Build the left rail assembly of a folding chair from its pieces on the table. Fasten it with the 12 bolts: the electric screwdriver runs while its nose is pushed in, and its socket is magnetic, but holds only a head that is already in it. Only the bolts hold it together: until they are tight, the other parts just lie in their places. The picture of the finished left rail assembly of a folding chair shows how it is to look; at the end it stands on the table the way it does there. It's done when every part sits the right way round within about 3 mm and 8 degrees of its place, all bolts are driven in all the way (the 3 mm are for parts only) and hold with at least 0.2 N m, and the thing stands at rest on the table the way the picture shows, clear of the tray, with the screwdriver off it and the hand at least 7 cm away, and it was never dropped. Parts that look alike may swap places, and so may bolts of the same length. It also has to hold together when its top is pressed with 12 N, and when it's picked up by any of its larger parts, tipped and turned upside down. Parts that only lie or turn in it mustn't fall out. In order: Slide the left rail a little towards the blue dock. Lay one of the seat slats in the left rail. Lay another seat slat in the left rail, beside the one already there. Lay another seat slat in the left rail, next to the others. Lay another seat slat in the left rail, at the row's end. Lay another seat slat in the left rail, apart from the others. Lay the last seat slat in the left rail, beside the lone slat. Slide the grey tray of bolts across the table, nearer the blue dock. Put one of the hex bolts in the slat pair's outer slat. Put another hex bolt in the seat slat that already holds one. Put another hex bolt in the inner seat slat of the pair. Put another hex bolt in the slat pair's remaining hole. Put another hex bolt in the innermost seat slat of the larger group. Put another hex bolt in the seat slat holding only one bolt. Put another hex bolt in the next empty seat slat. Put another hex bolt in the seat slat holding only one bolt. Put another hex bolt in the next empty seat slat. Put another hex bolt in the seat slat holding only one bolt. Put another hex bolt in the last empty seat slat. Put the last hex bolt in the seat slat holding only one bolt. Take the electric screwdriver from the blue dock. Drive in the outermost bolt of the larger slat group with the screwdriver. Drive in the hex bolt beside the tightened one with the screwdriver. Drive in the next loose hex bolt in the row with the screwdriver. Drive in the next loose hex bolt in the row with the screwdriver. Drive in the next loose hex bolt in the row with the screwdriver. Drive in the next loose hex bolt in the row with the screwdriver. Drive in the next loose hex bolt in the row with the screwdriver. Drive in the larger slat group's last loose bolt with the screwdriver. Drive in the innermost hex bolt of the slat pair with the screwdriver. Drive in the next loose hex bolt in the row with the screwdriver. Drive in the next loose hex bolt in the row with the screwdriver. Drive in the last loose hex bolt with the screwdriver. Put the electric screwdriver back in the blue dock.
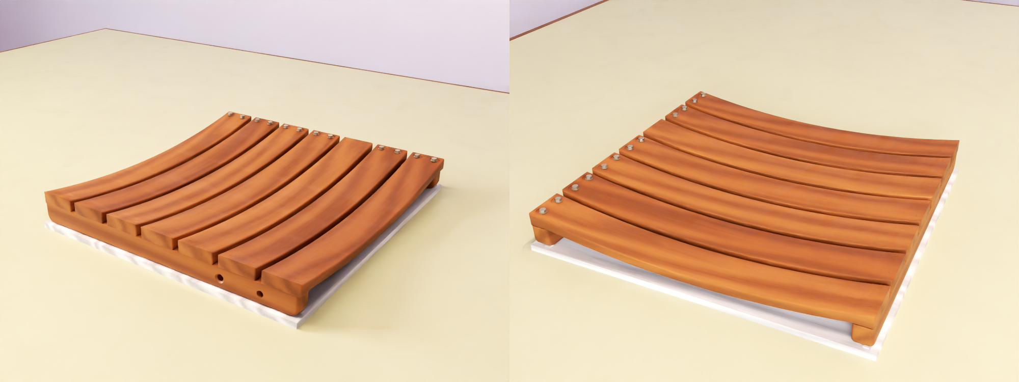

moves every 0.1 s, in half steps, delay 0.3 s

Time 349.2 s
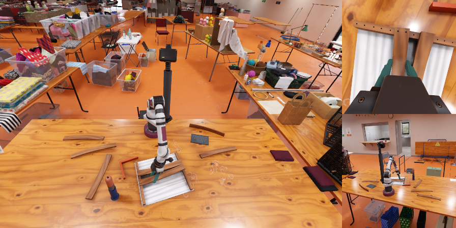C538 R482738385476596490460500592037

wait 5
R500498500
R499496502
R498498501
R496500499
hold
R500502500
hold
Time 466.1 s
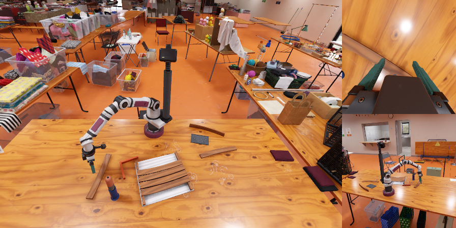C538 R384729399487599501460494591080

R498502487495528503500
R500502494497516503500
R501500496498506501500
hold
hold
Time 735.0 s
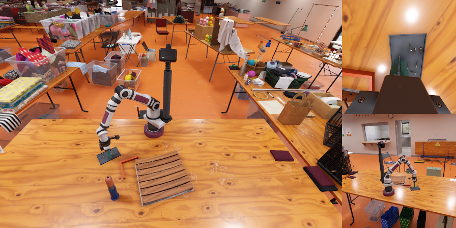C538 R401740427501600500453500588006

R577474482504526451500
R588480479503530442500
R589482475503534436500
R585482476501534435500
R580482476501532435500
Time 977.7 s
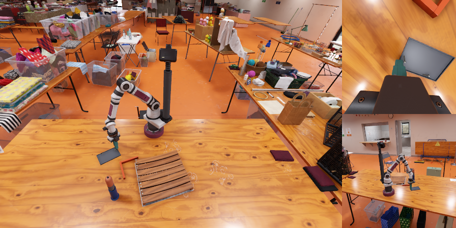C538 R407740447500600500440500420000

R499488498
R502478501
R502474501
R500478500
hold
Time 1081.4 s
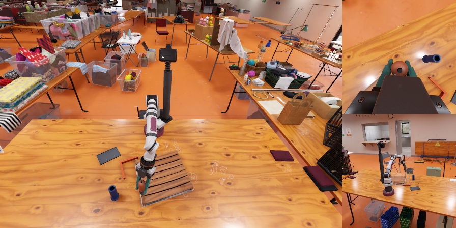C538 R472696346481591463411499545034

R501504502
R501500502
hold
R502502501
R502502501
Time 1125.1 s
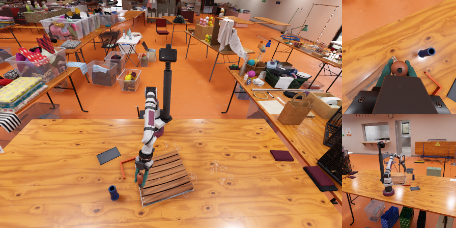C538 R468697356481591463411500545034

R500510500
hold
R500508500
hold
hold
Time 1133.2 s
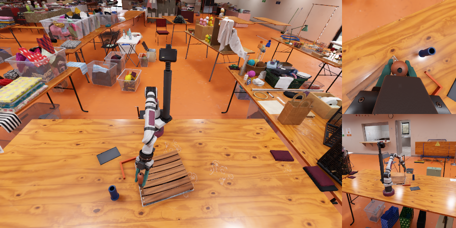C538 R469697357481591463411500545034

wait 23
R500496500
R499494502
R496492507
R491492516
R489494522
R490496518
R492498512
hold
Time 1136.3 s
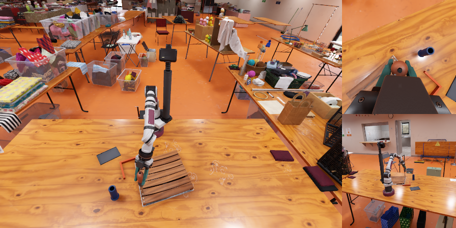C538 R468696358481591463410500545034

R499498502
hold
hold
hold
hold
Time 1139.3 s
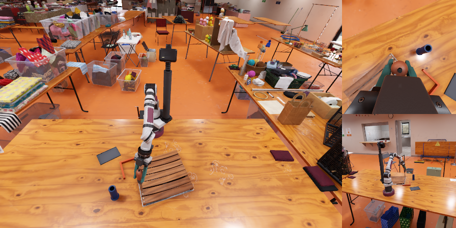C538 R466696361481591463411500545034

hold
R499506502
R499504502
R500498500
R500496500
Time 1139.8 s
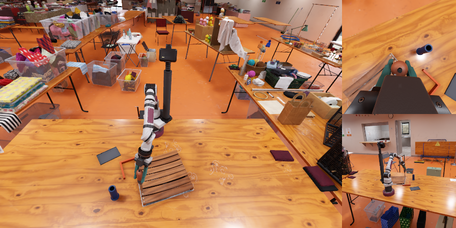C538 R467697361481591463410500545034

hold
hold
hold
hold
hold
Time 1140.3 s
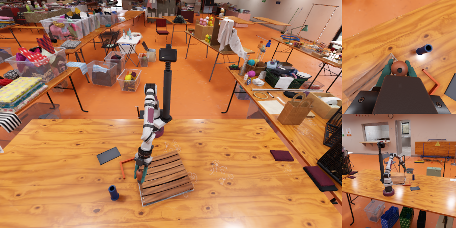C538 R467697361481591463411500545034

R500500500
R500502500
R500506500
R502510501
hold
R500508500
hold
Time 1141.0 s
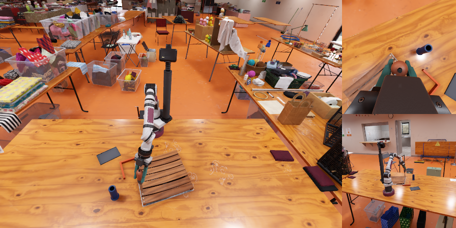C538 R466697361481591463411500545034

hold
hold
hold
hold
R500508500
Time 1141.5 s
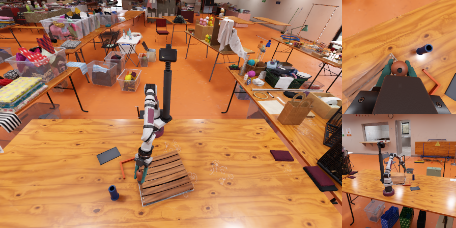C538 R467697361481591463410500545034

hold
hold
hold
hold
hold
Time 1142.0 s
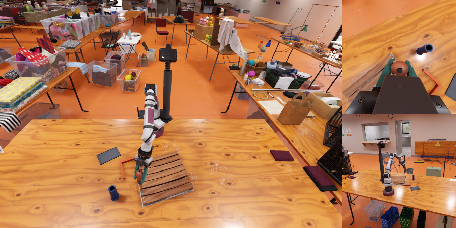C538 R467698361481591463410500545034

R499508502
hold
hold
R500506500
hold
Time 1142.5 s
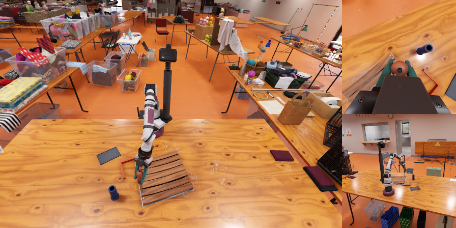C538 R467698361481591462410500545034

hold
hold
hold
hold
hold
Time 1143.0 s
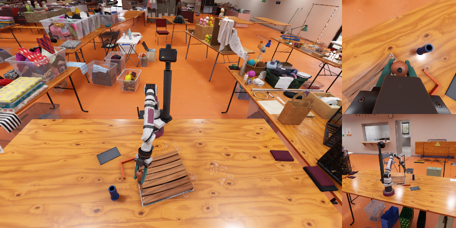C538 R467698361481591463411500545034

hold
hold
R500506500
hold
hold
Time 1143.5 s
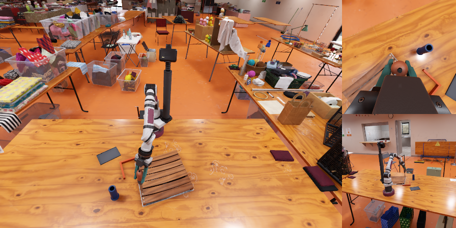C538 R467698361481591463411500545034

hold
R500506500
hold
hold
R499506502
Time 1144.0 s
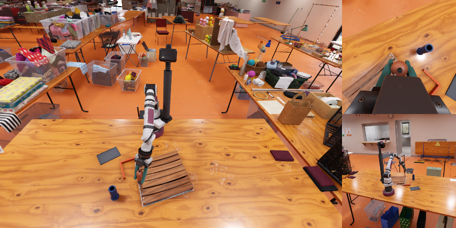C538 R467698361481591463411500545034

R499508502
hold
R500508500
hold
hold
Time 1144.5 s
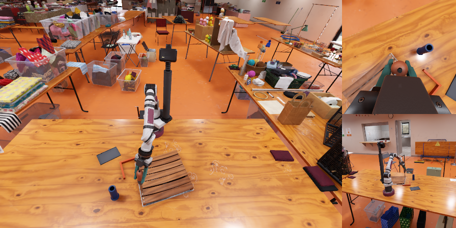C538 R467698361481591462411500545034

hold
hold
R500508500
hold
hold
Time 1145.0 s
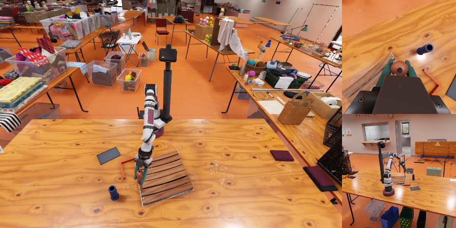C538 R467699361481591463411500545034

hold
hold
R499508502
hold
hold
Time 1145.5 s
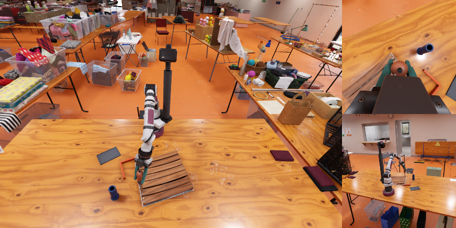C538 R467699361481591463411500545034

R500508500
hold
hold
R500508500
hold
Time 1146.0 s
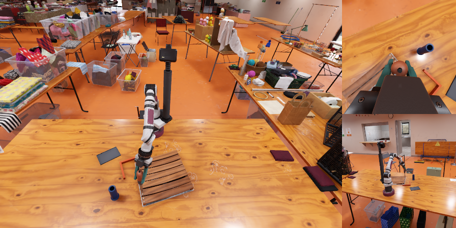C538 R467699361481591462410500544034

hold
hold
hold
hold
R500506500
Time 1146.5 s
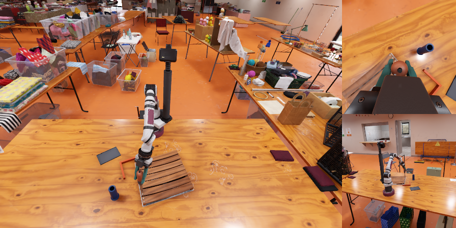C538 R467699361481591463410500545034

R500498500
R502494501
R501496502
hold
R500500500
hold
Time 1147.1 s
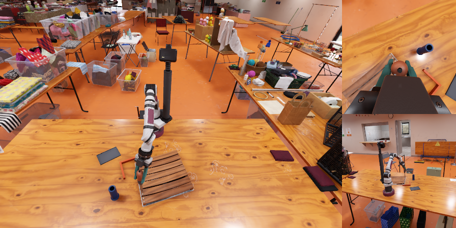C538 R467698361481591463411500545034

hold
hold
hold
hold
hold
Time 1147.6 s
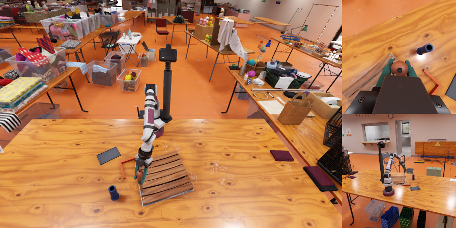C538 R467698361481591463411500545034

hold
hold
hold
hold
hold
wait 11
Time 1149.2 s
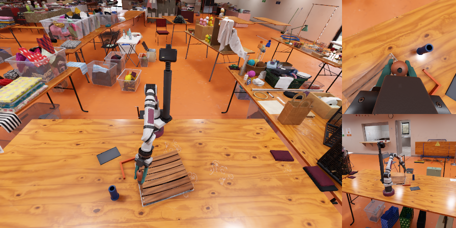C538 R467698361481591463411500545034

hold
hold
hold
hold
hold
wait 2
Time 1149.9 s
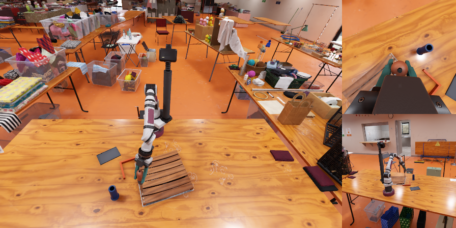C538 R467698361481591463411500545034

hold
hold
hold
hold
hold
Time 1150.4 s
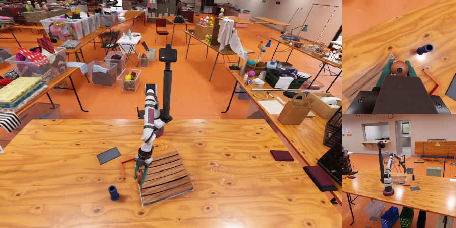C538 R467698361481591463411500545034

hold
hold
hold
hold
hold
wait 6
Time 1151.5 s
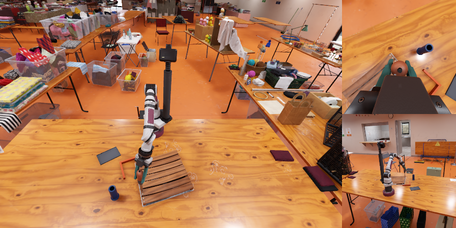C538 R467698361481591463411500545034

hold
R498500499
hold
R498496499
R500494500
hold
R502492501
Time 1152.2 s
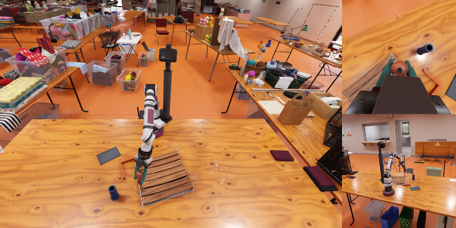C538 R466698361482591463411500545034

hold
R504494501
R501494502
hold
hold
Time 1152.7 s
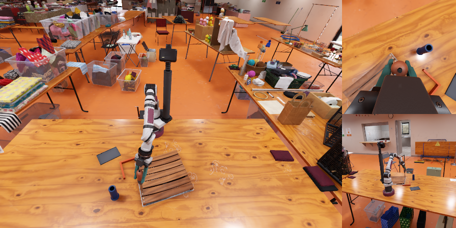C538 R467697361481591463411500545034

R500498500
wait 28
R499494504
R495490509
R492490520
R492494527
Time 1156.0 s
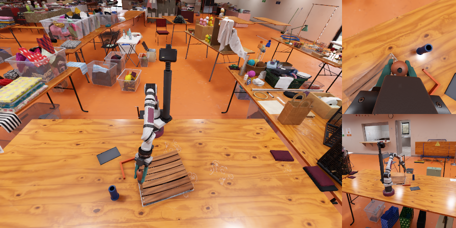C538 R467697361481591463411500545034

R493496523
R494498513
R498500508
hold
R500498500
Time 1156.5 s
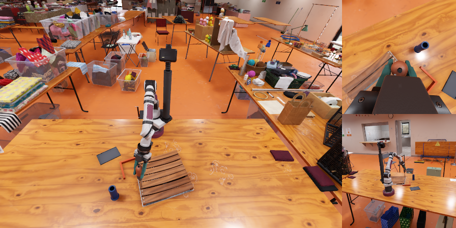C538 R465695366481591463411500545034

hold
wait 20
R499502502
R499504502
R500506500
R500506500
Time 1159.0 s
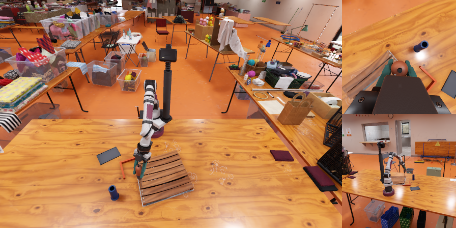C538 R465695367481591463411500545034

R500506500
R501506502
hold
hold
R500502500
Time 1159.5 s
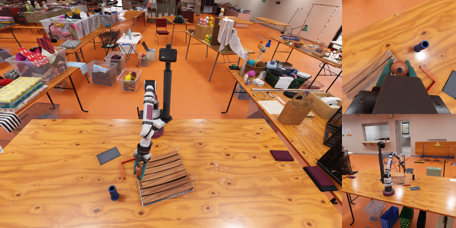C538 R465697367481591463411500545034

R500498500
R499498502
hold
hold
hold
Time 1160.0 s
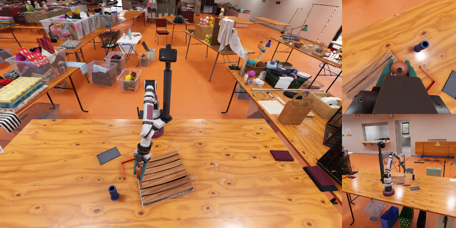C538 R465697367481591463411500545034

hold
hold
R500500500
R500504500
R500506500
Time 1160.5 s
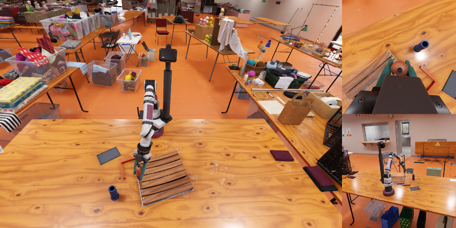C538 R465697367481591462411500545034

R500510500
hold
hold
R499506502
hold
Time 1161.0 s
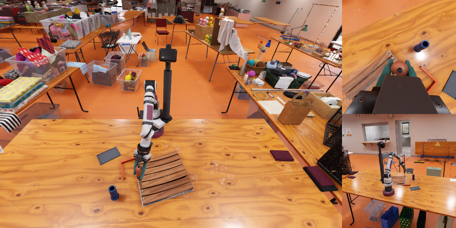C538 R465697367481591463411500545034

R500508500
hold
hold
hold
hold
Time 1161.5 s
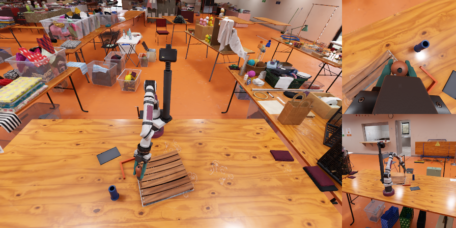C538 R465697367481591463411500545034

hold
hold
hold
hold
R499506502
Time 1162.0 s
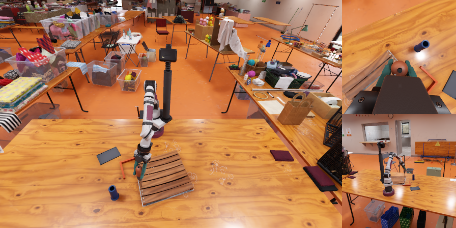C538 R465698367481591463410500545034

R499508502
hold
hold
hold
hold
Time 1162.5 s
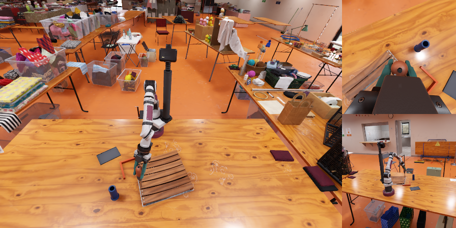C538 R465698367481591462410500545034

hold
hold
R502506501
hold
hold
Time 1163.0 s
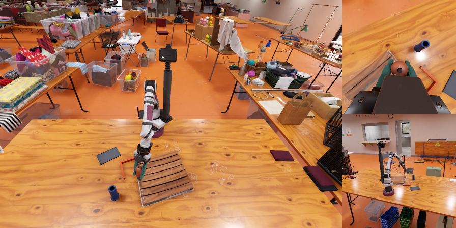C538 R465698367481591462411500545034

R499506502
hold
R500506500
hold
hold
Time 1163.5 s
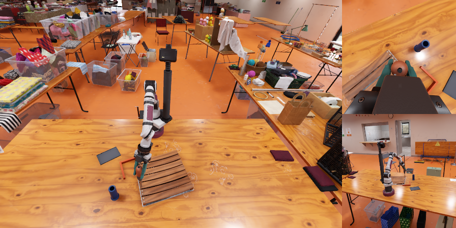C538 R465698367481591462411500545034

R499506502
hold
hold
R500508500
hold
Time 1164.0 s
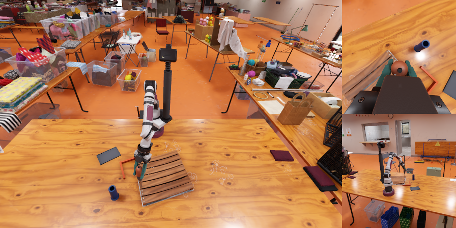C538 R465698367481591462411500545034

hold
hold
hold
R502508501
hold
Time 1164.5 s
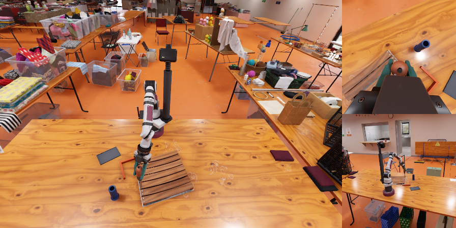C538 R465698367481591462411500545034

hold
hold
hold
hold
R499508502
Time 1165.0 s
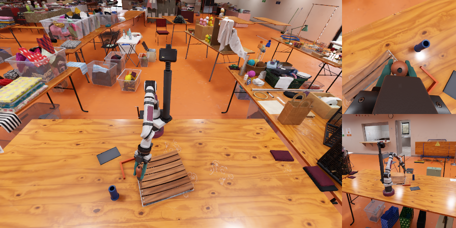C538 R465699367481591462411500545034

hold
hold
hold
R500508500
hold
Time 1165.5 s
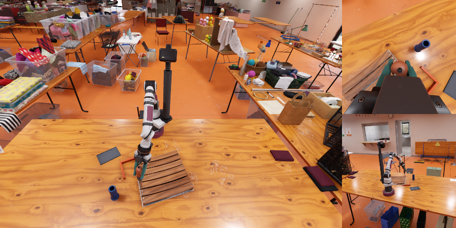C538 R465699367481591462410500545034

hold
hold
R499508502
hold
hold
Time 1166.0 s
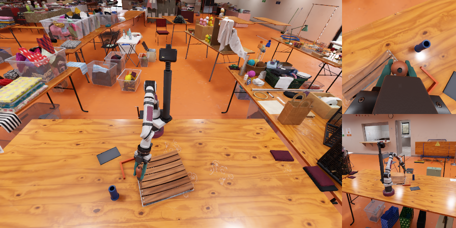C538 R465699367481591462410500544034

hold
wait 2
R500504500
R499496502
R499494502
hold
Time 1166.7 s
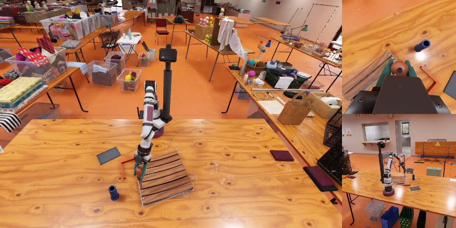C538 R465699367481591462410500545034

hold
hold
hold
hold
hold
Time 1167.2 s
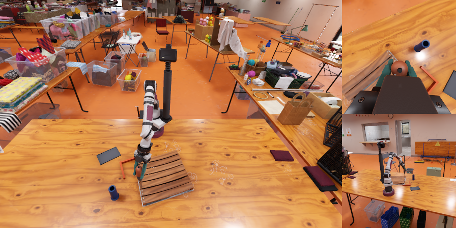C538 R465698367481591462411500545034

R498500499
R498498499
R498496499
R500494500
R502492501
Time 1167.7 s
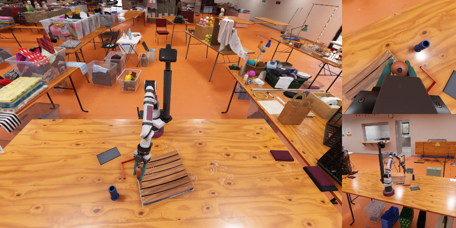C538 R464698367482591463410500545034

hold
R502494501
R502496501
R502494501
hold
